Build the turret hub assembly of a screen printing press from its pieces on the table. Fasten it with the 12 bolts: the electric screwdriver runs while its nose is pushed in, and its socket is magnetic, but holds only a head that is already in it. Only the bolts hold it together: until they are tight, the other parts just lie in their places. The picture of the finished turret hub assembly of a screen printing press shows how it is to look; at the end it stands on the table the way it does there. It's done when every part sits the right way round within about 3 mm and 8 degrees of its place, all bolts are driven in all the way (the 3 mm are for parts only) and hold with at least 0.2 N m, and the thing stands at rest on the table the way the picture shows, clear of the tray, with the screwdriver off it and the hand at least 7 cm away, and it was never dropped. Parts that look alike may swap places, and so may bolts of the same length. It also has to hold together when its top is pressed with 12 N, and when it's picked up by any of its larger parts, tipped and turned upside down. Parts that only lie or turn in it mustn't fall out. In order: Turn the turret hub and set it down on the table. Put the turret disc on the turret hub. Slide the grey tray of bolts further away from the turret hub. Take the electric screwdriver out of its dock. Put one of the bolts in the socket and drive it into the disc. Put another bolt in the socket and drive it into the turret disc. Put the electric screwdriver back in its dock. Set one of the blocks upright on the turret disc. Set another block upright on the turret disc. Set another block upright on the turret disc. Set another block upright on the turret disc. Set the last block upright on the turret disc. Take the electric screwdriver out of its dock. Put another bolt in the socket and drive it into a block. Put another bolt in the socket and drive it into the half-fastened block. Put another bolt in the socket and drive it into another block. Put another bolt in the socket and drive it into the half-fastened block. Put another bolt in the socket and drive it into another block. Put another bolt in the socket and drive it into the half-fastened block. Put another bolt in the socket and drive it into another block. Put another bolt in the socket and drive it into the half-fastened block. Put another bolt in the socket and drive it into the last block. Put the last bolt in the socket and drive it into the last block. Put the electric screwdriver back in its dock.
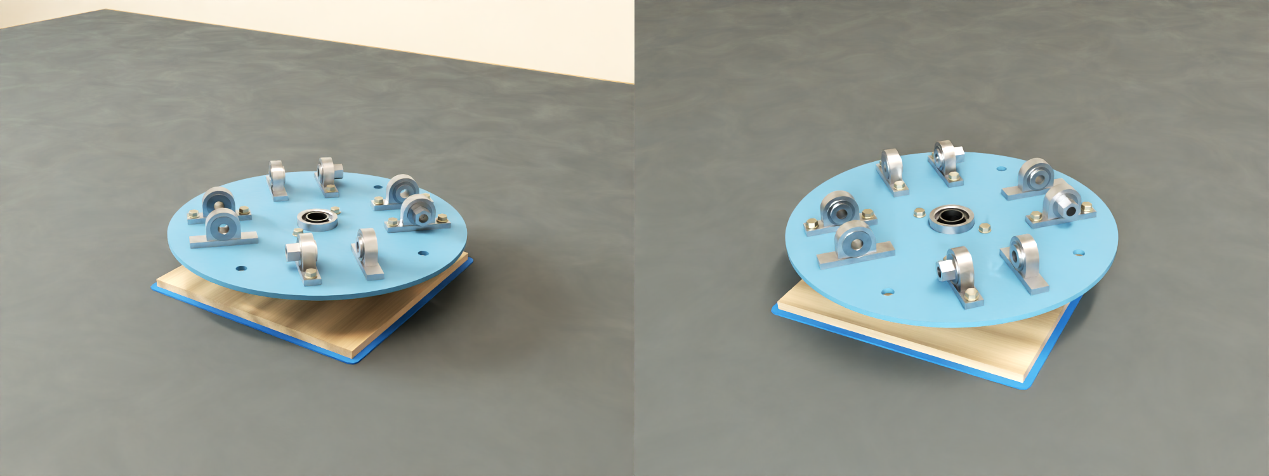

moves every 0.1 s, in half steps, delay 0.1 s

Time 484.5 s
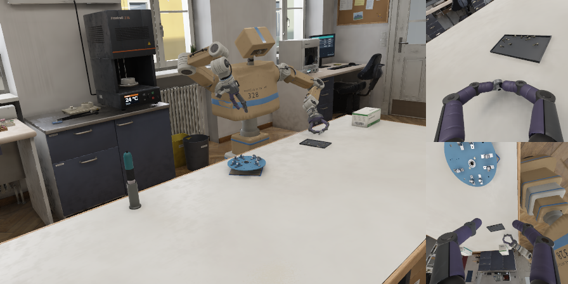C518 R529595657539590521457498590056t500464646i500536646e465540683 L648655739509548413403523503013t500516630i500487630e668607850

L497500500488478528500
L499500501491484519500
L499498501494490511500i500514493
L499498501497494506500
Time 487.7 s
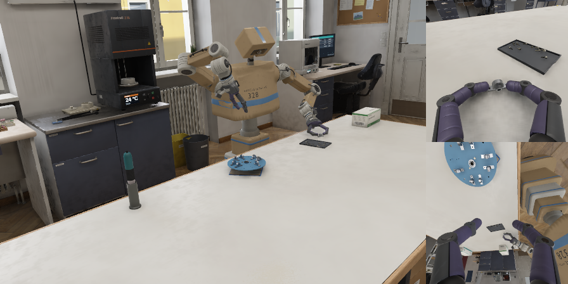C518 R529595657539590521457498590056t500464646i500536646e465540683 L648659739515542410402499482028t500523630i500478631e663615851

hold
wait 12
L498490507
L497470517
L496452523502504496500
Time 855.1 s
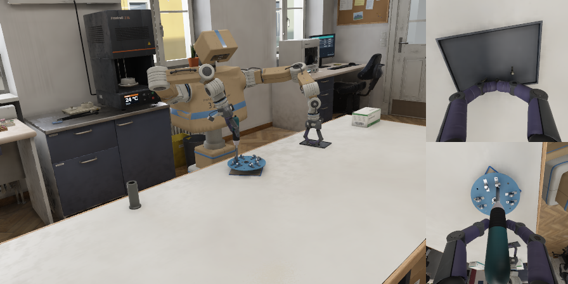C518 R519617629536592514466499594024t500481645i500521646e438547620 L627661702499600499570500428000t500506629i500495630e616568750

L507498510
L508498512
L508498512
L508498512
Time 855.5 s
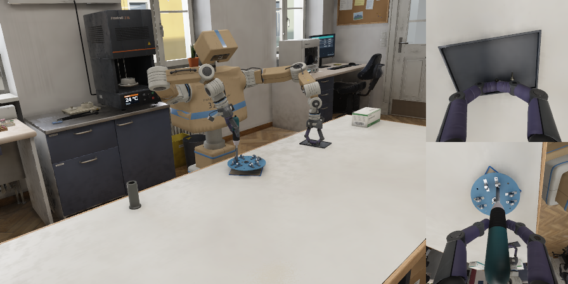C518 R519617629536592514466499594024t500481645i500521646e438547620 L629661703499600499570500428000t500506629i500495630e617568751

L507498510
L507498510
L505498509
L505498509
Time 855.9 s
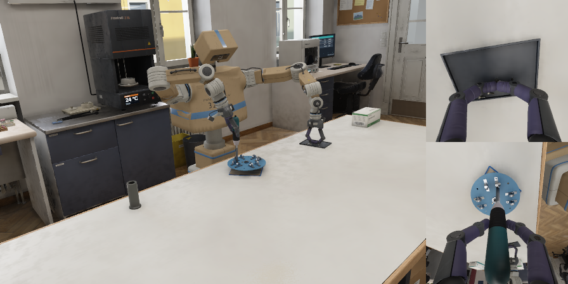C518 R519617629536592514466499594024t500481645i500521646e438547620 L631661705499600499570500428000t500506629i500495630e618568753

L508498509
Rt500527487 L508498509
L505498509
L507498510
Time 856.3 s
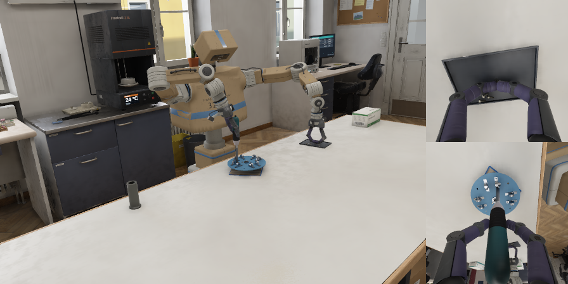C518 R519617629536592514466499594024t500481645i500521646e438547620 L633661707499600499570500428000t500506629i500495630e618568754

L507500510
L505500509
L504494507t500497498i500506497
L503486506t500501500i500500499
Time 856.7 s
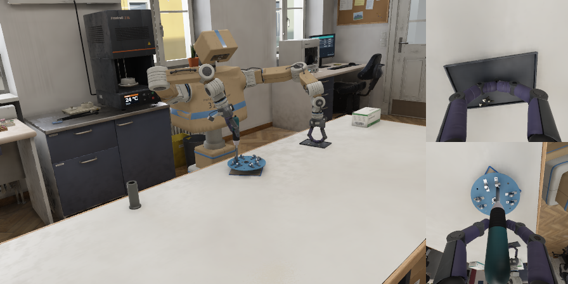C518 R519617629536592514466499594024t500481645i500521646e439547620 L634661708499600499569500428000t500506629i500495630e618568755

L498478504t500505500i500495500
L496474501t500505500i500494500
L496476498
L496480498
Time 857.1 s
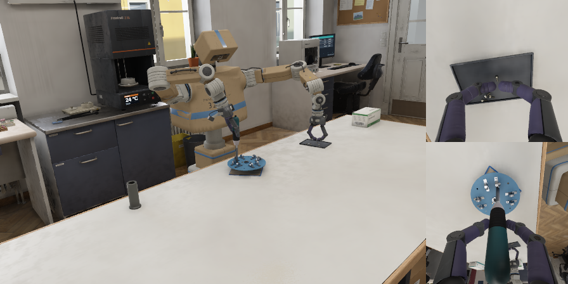C518 R519617629536592514466499594024t500481645i500521646e439547620 L635657708499600499570500428005t500511629i500490630e618566756

L497484500
hold
hold
L497498503
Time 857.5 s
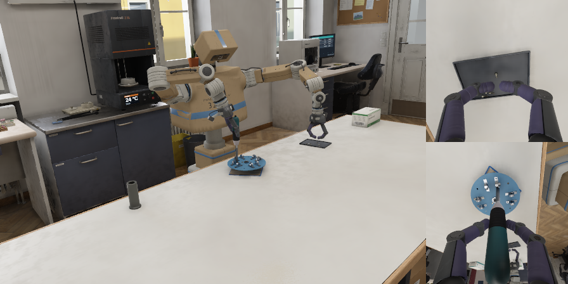C518 R519617629536592514466499594024t500481645i500521646e439547620 L634655708499600499570500428007t500512630i500488630e618564756

hold
hold
hold
hold
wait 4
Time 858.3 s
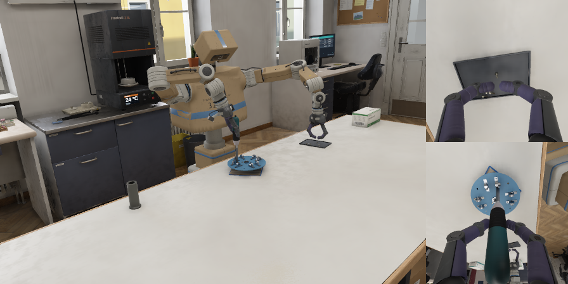C518 R519617629536592514466499594024t500481645i500521646e438547620 L634655708499600499570500428007t500512630i500488630e618564756

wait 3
L490498498500506500500t500495500i500505500
L475500491500516500500
L461500484500526500500t500495500
L454500483500530500500t500496500i500505500
